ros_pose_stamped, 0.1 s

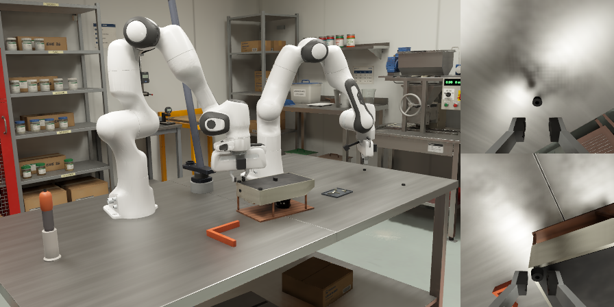R 333 -77 888, 0 0 -100, 50 87 0, 23. L 300 789 812, 0 0 -100, -71 71 0, 28. Camera 1541 -1150 1297, -75 64 -19, 65 76 -3
right_pose: {position: {x: 0.3329, y: -0.0772, z: 0.8882}, orientation: {x: 0.260, y: 0.966, z: 0.001, w: 0.000}}
right_gripper: {position: 0.0228}
left_pose: {position: {x: 0.3005, y: 0.7888, z: 0.8115}, orientation: {x: -0.384, y: 0.923, z: 0.000, w: 0.001}}
left_gripper: {position: 0.0281}

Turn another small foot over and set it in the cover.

right_pose: {position: {x: 0.3328, y: -0.0770, z: 0.8884}, orientation: {x: 0.260, y: 0.966, z: 0.001, w: 0.000}}
left_pose: {position: {x: 0.3006, y: 0.7884, z: 0.8059}, orientation: {x: -0.384, y: 0.923, z: 0.000, w: 0.002}}
